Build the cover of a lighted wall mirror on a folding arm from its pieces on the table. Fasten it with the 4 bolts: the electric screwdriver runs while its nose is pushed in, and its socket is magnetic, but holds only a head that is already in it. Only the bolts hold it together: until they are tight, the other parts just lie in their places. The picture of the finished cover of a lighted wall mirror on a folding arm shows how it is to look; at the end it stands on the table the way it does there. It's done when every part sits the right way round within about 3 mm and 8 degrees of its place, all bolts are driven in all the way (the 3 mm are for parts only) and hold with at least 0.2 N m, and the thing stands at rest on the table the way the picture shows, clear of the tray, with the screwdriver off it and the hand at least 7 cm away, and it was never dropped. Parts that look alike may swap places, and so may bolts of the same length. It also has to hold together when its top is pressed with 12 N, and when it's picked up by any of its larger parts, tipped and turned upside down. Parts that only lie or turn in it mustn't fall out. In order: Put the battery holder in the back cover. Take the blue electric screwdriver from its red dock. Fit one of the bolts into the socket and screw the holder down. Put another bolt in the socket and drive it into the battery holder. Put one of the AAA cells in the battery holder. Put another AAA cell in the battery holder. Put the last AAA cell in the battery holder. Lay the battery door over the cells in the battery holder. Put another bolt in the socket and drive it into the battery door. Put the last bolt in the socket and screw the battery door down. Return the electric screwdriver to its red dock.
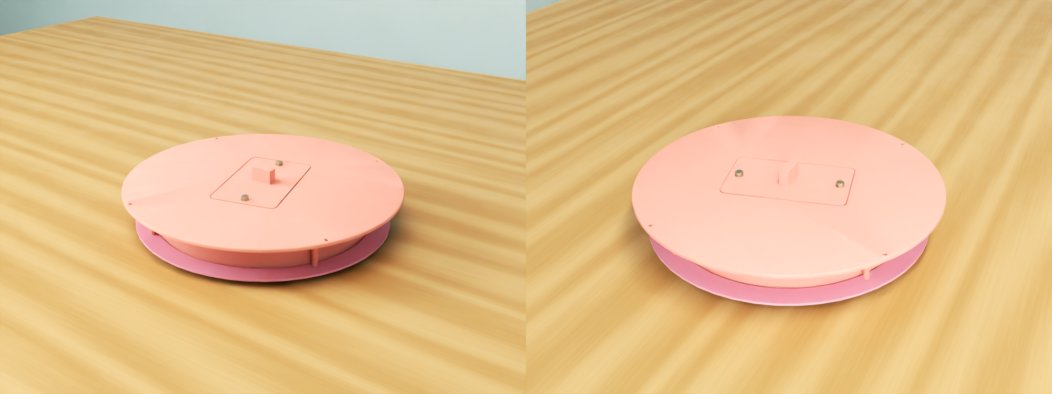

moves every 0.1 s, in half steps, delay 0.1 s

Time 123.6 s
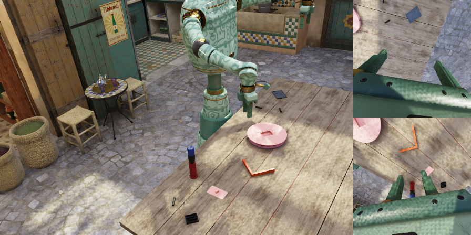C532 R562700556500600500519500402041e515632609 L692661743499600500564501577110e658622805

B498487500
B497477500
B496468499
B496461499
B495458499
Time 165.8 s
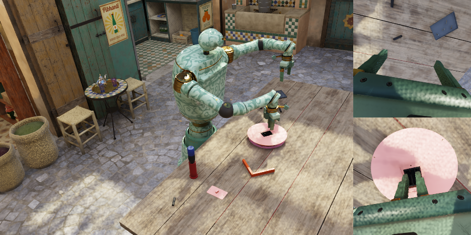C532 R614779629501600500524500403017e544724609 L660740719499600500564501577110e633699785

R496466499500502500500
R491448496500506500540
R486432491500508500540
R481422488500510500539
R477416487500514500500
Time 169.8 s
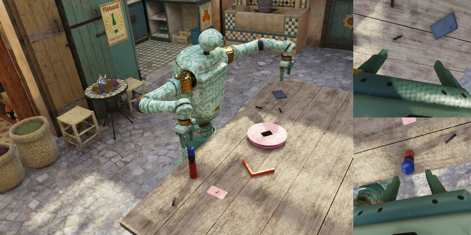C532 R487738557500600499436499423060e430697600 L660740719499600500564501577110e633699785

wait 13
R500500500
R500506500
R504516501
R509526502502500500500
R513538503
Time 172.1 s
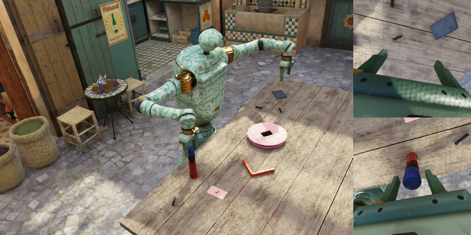C532 R489754558500600500436500423060e431698600 L660740719499600500564501577110e633699785

R500528500
R500516500
R500506498
hold
hold
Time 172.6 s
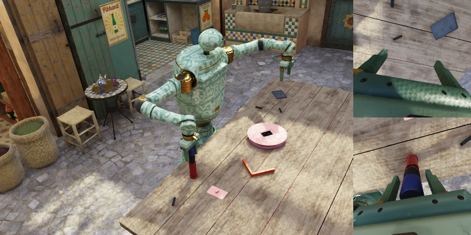C532 R489761558500600500437500423060e431698599 L660740719499600500564501577110e633699785

hold
hold
hold
hold
hold
R500500500500500500460
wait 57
R498498500 L500502502
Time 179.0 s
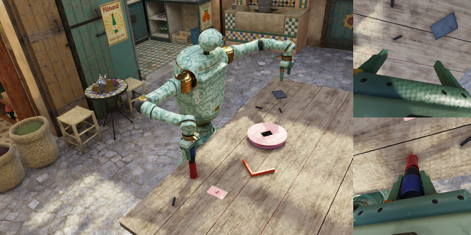C532 R489761558501600500437500423037e431698599 L660740719499600500564501577110e633699785

R498492500 L502510510500496500500
R498482500 L506518517500490500460
R498464500 L510532529500484500460
R500448500 L515546540500480500460
R500436500e500504500 L519556551500476500460
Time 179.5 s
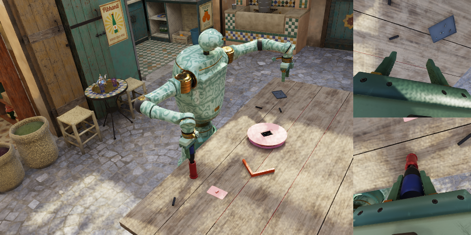C532 R489756558500600500437500423037e431698600 L662745724499600500557501582060e631701787

R500430500 L522560557500472500460
R500430500 L523564561500468498478
R502432498 L522566565500468498500
R504432499 L518568568500468500500
R506434501 L518568566500468500500
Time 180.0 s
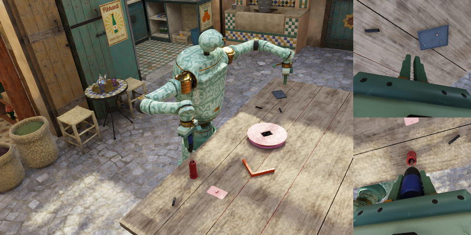C532 R489738557501600500437500423037e431697599 L667763740499600500533500595009e625703797

R513444505502500500500 L522568565500468498500
R525454513 L523560563500470498500
R544468523504500497500 L522548557500474498500
R562480534507500494500 L519534549500480498500
R572492542509500494500 L512522536500486500500
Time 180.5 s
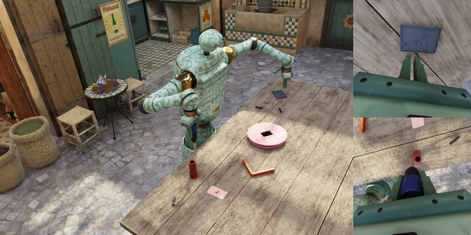C532 R497727561502600502436503423037e436696595 L673779756499600500506500600009e621703801

R580498549509500492500e537496474 L509514523500490500500
R586498549509500492500 L504506511
R590498549509500492500e551496469
R590500549509500492500
R588498547509500492500
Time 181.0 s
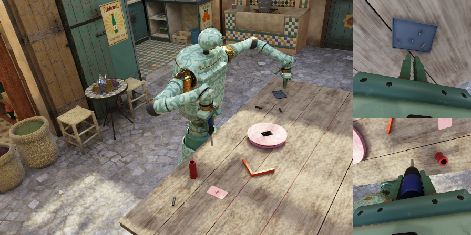C532 R519726574508599510437513423037e448696587 L675781760499600500500500600009e621702801

R586498549509500492500e560500473
R588498551509500492500
R589496553509502492500
R589496553508502490500
R590496550508500490500
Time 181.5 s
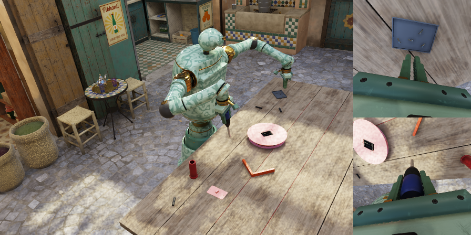C532 R543727587514597518438523425037e466697580 L675781760499600500500500600009e621702802

R592494550508500490500
R590494549509500492500
R588494549509500492500
R586496551508500490500
R586496551508500490500
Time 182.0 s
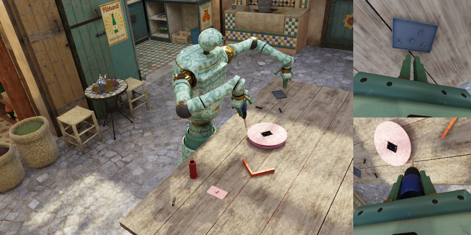C532 R568726601521595525440533427037e487698577 L675781760499600500500500600009e621702802

R585496554508500490500
R585496556509500492500
R589494555509502492500
R590492550508502490500
R583494544508500490500
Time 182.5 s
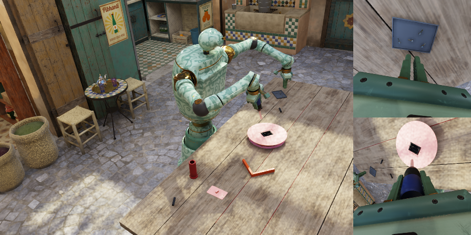C532 R591726616527591533442542430037e509699580 L675781760499600500500500600009e621702802

R567498537507500492500
R547498527505500493500
R530498518
R514496507
hold
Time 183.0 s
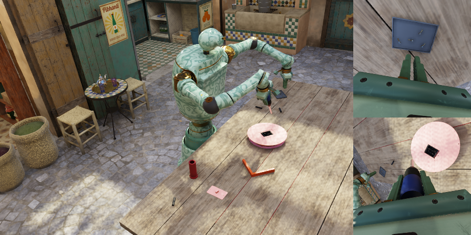C532 R605726624531588537444548432037e522701586 L675781760499600500500500600009e621702802

hold
hold
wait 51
L498500500500502500500
L498502498500510500500
L495502497500522500500
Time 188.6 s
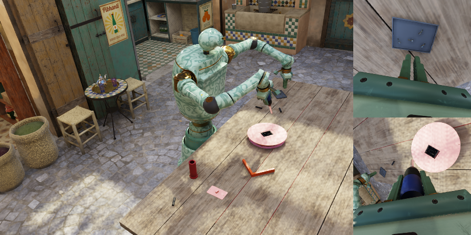C532 R606726624531588537444548432037e523701586 L675782760499600500500500600009e621702802

L493504495500538500500
L491508496500552500500
L489508494500562500500
L489508494500566500500
L489510494498568500500
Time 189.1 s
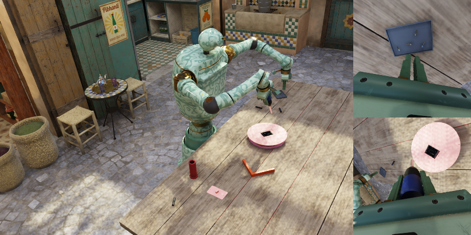C532 R606726624531588537444548432037e523701586 L673783759499600500539500592009e621702801

L488512492498568500500
L488510492500568500500
L488508492500568500500
L489510494500568500500
L487512497500566500500
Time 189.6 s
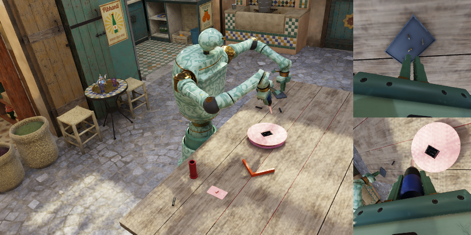C532 R606726624531588537444548432037e523701586 L670786757499600501586501550009e621703801

L487512497500556500500
L489510496500544500500
L494512499500528498500
L496512501500514498500
L498508500
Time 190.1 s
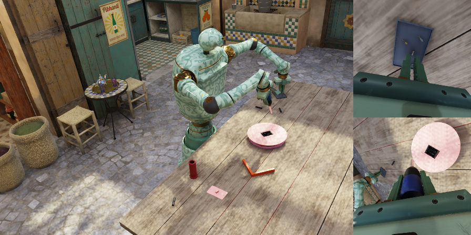C532 R606726624531588537444548432037e523701586 L668790756499600501600500506009e621704801

L498504500
hold
hold
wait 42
L500500500
L500502500
